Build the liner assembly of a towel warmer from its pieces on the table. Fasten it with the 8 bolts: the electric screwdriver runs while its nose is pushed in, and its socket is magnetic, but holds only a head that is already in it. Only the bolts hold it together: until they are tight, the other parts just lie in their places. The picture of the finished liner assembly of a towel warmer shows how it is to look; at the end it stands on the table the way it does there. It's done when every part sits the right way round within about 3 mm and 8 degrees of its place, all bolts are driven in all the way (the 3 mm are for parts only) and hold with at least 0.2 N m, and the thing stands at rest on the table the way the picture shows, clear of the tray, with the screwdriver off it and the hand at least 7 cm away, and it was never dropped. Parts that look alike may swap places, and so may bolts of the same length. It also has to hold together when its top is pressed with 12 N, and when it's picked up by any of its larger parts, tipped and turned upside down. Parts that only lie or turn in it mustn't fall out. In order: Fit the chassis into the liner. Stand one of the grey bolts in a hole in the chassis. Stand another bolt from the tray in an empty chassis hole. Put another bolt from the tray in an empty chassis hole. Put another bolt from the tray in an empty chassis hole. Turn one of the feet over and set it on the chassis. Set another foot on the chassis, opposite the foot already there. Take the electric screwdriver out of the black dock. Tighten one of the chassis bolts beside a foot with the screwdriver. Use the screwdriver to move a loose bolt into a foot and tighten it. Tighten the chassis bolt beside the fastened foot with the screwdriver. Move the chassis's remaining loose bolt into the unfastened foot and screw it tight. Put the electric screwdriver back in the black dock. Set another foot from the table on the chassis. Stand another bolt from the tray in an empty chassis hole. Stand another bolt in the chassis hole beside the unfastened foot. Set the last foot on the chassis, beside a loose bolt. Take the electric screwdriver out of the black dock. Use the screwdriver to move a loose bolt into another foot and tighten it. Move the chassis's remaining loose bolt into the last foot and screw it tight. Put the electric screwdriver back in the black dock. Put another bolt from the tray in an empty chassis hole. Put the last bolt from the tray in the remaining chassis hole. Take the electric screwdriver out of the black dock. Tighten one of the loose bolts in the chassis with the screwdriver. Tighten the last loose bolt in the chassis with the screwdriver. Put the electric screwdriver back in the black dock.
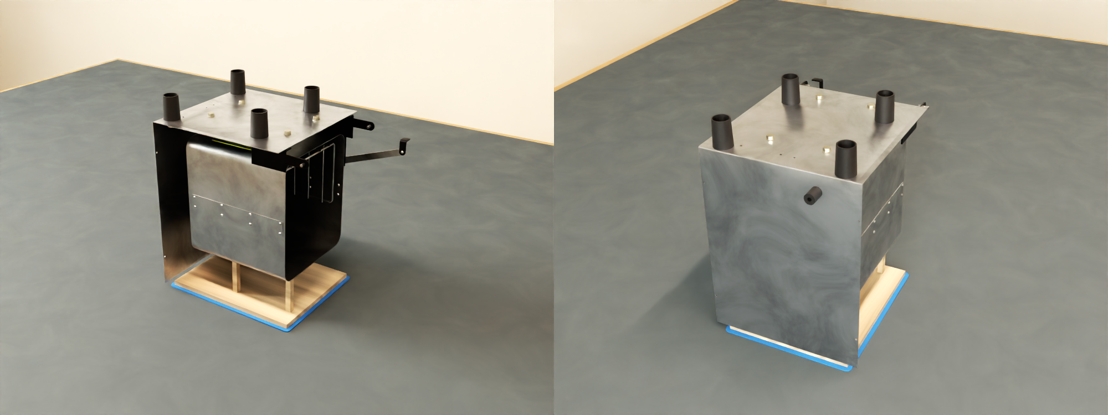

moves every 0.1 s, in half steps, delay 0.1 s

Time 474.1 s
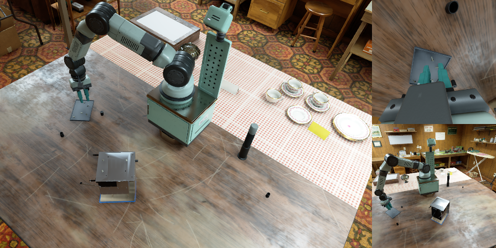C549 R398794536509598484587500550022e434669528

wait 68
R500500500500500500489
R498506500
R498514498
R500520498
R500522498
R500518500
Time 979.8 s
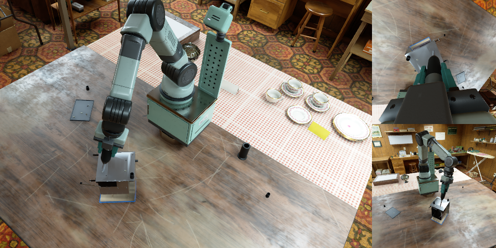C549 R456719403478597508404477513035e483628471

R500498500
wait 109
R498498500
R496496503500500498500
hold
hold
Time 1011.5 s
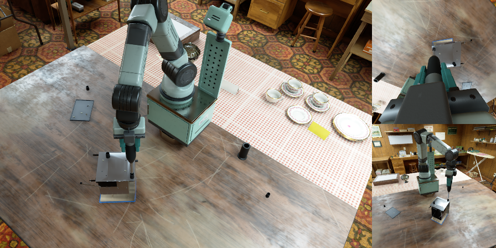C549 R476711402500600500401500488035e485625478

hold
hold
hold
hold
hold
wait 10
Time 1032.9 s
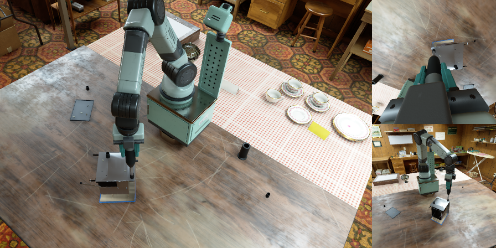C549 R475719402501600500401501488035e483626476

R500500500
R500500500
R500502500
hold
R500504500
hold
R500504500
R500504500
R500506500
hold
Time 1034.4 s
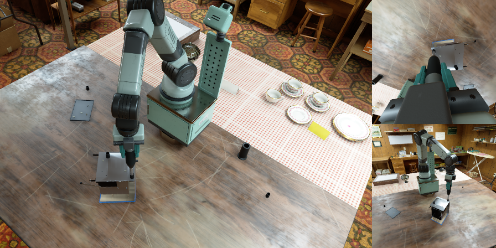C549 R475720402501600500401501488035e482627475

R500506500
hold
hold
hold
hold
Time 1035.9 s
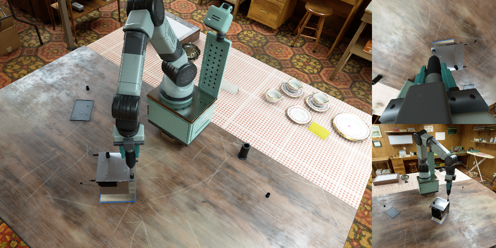C549 R475720402501600500401501488035e482627475

hold
hold
hold
hold
hold
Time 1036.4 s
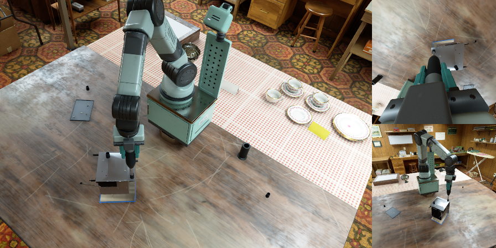C549 R476720402501600500401501488035e482627475

R500506500
hold
hold
hold
hold
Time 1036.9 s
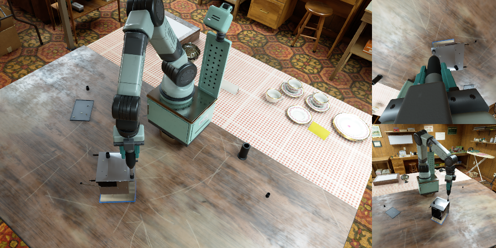C549 R476721402501600500401501488035e482627475

hold
hold
hold
hold
hold
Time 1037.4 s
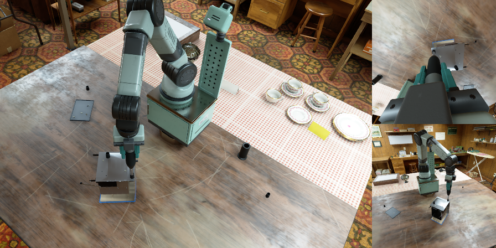C549 R476721402501600500401501488035e482627475

hold
hold
hold
hold
hold
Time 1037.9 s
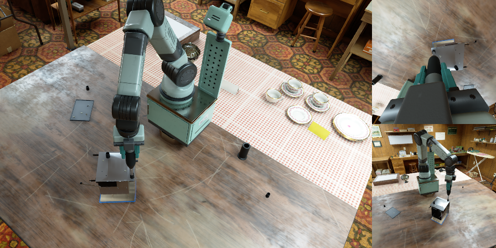C549 R476721402501600500401501488035e482627475

hold
hold
hold
R500502500
R500496500
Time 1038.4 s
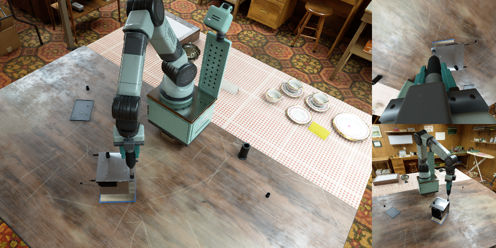C549 R476721402501600500401501488035e482627475

R500488500
R500480500
R500466500
R500456500
R500454500
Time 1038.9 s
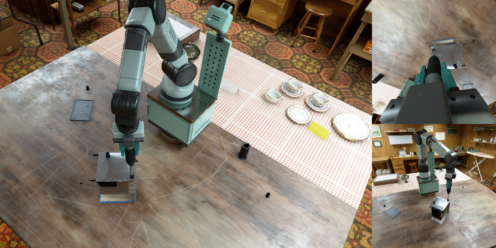C549 R475715402501600500401501488035e483626476

R500458500
R500468500e499498508
R500480500
R500490500
hold
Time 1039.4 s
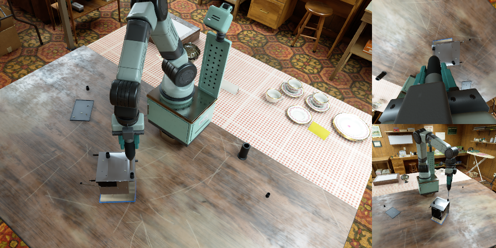C549 R476707402501600500401501488035e485624479

hold
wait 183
R512498502
R527500504
R548500507500502500500
R569502512
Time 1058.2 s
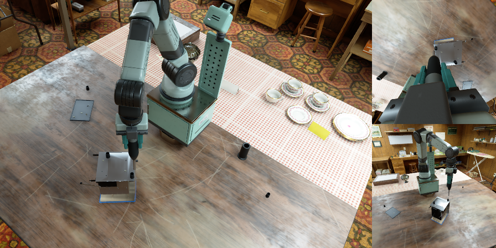C549 R479707402501600500401501488035e486624480

R585504515
R593504516500502500500
R601504515
R599504515502502500500
R600506517502502500500
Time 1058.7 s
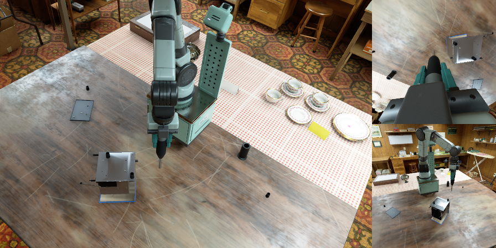C549 R504709407501600500400501490035e497620482

R598508520
R596508522
R595510524
R595510526
R598512530
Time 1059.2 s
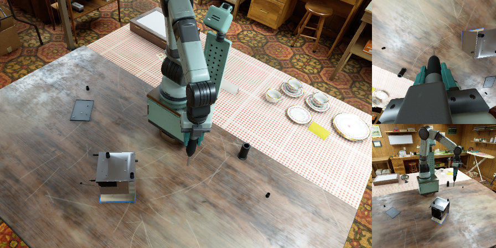C549 R531712413500600500400500491035e505619483

R596512532
R594514534500498500500
R590514535
R593516539500498500500
R587518541500498500500
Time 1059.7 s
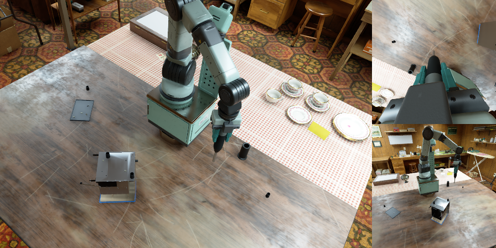C549 R559717424500600500401500490035e513619479

R588520545
R583522552500498500500e522510472
R578524559502496500500
R572526562
R571528568500498498500
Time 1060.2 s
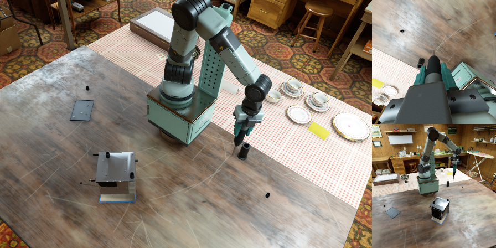C549 R579723438500600500401500488035e518621473

R563528571
R560528576500498500500
R553526573
R551528571500498500500
R541528559
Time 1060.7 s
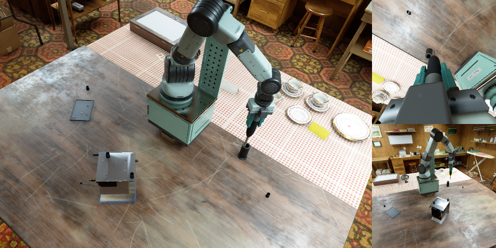C549 R595732458500600500401500486035e530624470

R531532544
R518538526
R508544513
R503546506
R500548502500498500500
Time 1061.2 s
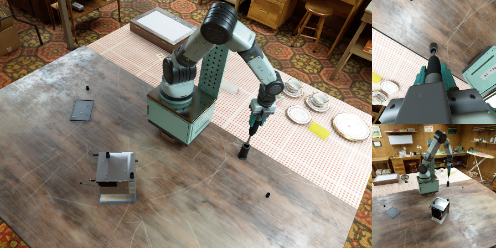C549 R601743467500600500401500486035e541628467

R500556500e532528473
R500564500
R500560502
R500552502
R500536500
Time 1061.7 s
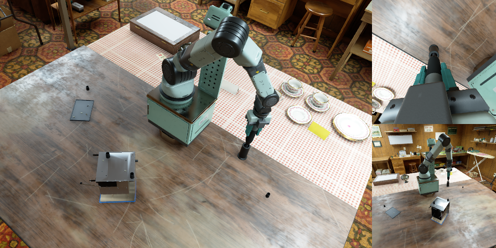C549 R601760467500600500401500485035e552637461

R498526500
R498514500
R500508500
R500502500
hold
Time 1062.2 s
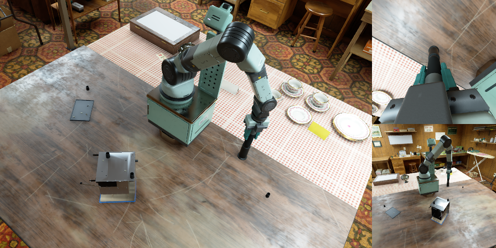C549 R601765467500600500401500485035e555639460

hold
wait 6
R500502500500500500519
hold
hold
hold
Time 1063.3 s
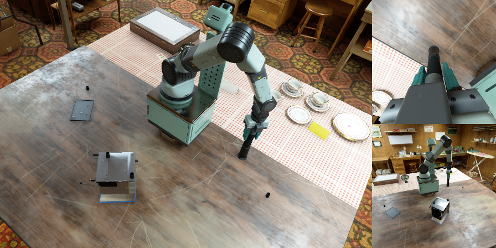C549 R601765467500600500401500485049e555639460

hold
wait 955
R500490498
R500476498
R500456500
R500436502
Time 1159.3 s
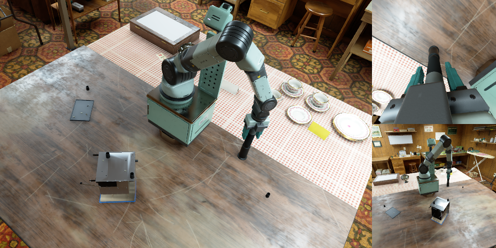C549 R601763467500600500401500485054e554638460

R500424500
R498422500500500500480
R502430498500504500500e459474520
R507444491500508502500
R516456475500514502500
